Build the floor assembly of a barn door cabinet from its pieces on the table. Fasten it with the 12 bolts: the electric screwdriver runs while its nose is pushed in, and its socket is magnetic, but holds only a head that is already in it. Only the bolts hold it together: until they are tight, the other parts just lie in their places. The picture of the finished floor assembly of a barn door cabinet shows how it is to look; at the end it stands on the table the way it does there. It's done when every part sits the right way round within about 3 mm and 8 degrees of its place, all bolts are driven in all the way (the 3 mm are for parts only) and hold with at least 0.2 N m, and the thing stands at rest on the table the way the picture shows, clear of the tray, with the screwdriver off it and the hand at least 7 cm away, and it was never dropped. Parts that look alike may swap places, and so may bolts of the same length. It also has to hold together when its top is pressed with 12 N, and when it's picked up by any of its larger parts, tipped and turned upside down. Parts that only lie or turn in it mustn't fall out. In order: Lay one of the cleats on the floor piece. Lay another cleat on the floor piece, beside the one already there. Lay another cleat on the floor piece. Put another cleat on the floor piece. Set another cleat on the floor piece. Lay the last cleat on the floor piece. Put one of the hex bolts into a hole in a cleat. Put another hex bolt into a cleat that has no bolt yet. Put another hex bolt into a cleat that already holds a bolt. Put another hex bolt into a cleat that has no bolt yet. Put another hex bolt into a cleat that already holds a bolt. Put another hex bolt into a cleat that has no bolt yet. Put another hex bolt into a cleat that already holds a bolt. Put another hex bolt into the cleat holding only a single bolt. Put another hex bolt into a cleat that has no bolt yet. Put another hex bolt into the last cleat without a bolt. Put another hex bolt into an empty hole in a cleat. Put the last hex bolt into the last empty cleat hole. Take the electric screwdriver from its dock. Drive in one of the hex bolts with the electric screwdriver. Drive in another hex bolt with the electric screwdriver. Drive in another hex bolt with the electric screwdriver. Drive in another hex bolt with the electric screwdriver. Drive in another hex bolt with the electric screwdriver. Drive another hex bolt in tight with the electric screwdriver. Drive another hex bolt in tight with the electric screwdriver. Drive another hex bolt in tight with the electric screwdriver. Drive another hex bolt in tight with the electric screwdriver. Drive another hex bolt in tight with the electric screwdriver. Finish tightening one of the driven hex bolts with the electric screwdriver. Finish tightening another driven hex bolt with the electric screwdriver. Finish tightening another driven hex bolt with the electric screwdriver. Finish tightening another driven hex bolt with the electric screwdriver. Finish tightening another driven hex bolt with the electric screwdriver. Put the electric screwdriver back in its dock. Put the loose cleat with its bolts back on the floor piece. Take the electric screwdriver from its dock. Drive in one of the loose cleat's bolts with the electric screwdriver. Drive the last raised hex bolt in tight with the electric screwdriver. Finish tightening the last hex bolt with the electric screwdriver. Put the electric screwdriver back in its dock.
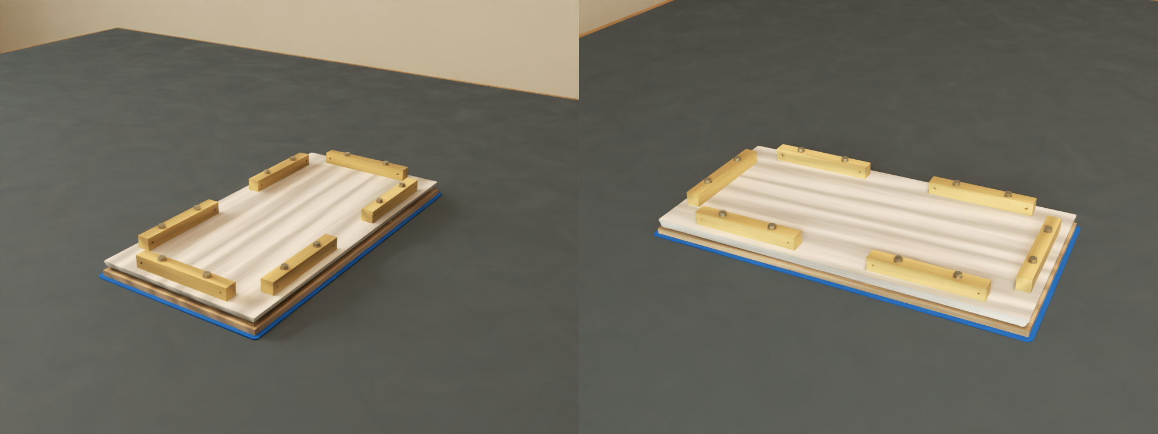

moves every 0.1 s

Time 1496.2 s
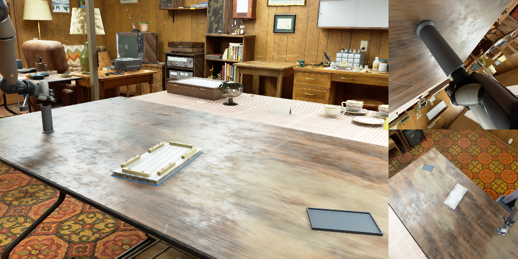C516 R362569623592517536461531586000t529553585i517532563m504532565r492529563e341486555

R498490500t499506496i501505487m501502485r500504483
R498481501i500506487m501503484r500504483
R498472500t499506496i500506486r500505482
R499463500m500504483r500506481e495474482
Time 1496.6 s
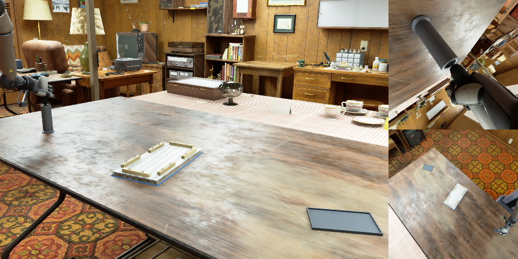C516 R362564623592516536461531586000t529555584i517532562m505532564r492529562e340483554

R499457499t499506497m500505482
R498453499i500506486r500506480
R498451498i500506485m500505482
R498452498t499506497m500505481r499506479e489470474
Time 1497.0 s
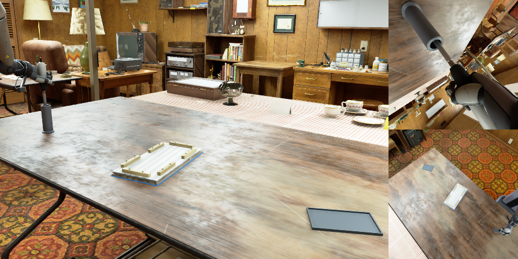C516 R362550623592516536461531586000t529555585i517532562m504532564r492528561e337473547

R499456499
R499465499t498506497i500506485m500505480
R499475500
R499485500r500506478
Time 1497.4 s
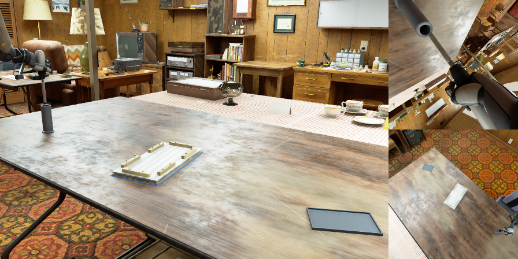C516 R362540623592516536461531586000t529554586i517532561m504531563r492528561e334466540

Ri500506484m501505480
Rm501505479r500506477
hold
Ri500506484
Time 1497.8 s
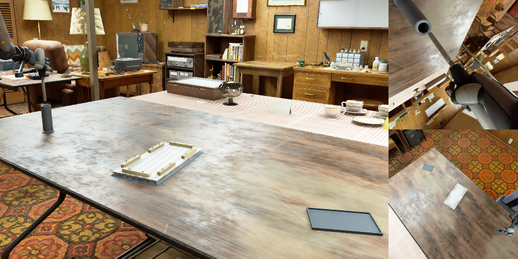C516 R362539623592516536461531587000t529554586i517531561m505531563r492527561e333465539

Rm500505478
Rt499507496i500506483
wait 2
Rt498508495i500506483
hold
Rt498508494m501505478r500507477
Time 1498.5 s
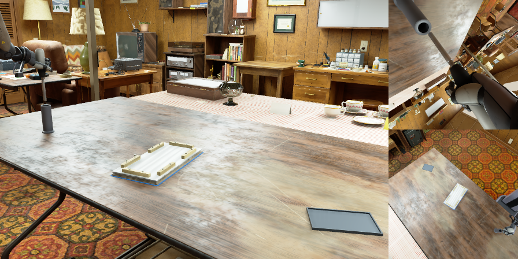C516 R362539623592516536461531587000t529554586i517531561m504530563r492527560e333465539

Ri500506482
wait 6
Ri499506481
hold
hold
Rm500505478
hold
hold
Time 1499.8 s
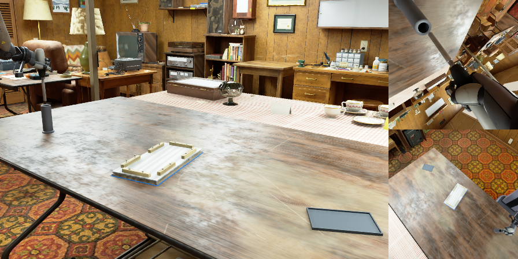C516 R362539623592516536461531587000t529555585i517530560m505530563r492526560e333465539

hold
hold
Rt497508494
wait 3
Rt498508495
R499499499
R503499495
R509499489499501501500
R520500478499502501500
R530502469499503501500e521500476
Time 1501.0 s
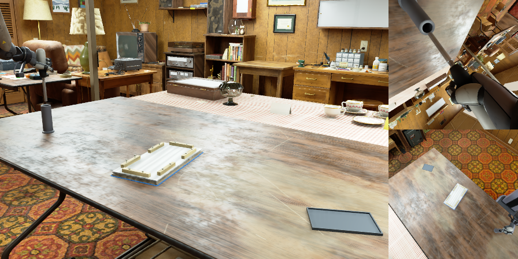C516 R363539621592517535461531587000t529555585i517530560m505530563r492526560e335465537

R539504459499503500500
R544504454499503500500
R546505452499503500500e531505456
R546506452
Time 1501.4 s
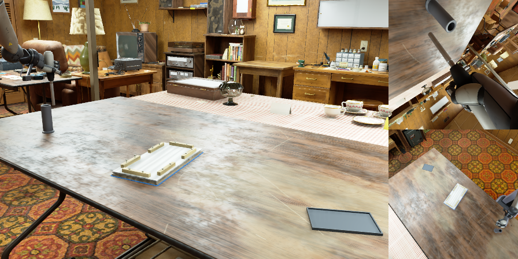C516 R377540607593517532464532588000t529555585i517530560m504530563r492526560e343465526

R546506453499502500500
R547506453499502500500t499508494
R546507452499502501500e523515449
R546508452499502501500
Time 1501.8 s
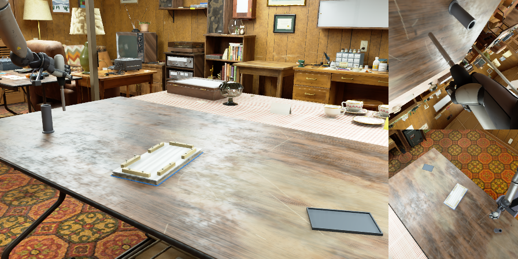C516 R392542592594517530466533588000t529555585i517530560m504530563r492526560e351468511

R545510451499502501500t498508495
R546510451499502500500
R546509451499502500500e512526447
R546508451500502500500
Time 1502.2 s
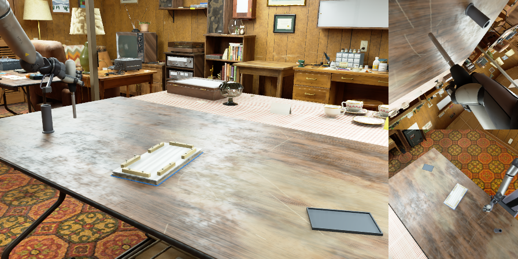C516 R407545577594517528467533588000t529555585i517530560m504529562r492526560e357475495

R546508450500502500500e505525454
R546509450499502500500e500516469
R546509451e498507484
R547509452499502501500e499504492
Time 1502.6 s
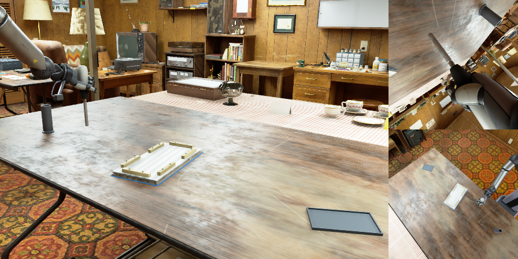C516 R422548561595517527469534589000t529555585i517530560m504529562r492526560e357481483

R547509452499502501500e502506494
R547510451499503500500e504507498
R546511450e507506507
R546512450499502500500e510504520
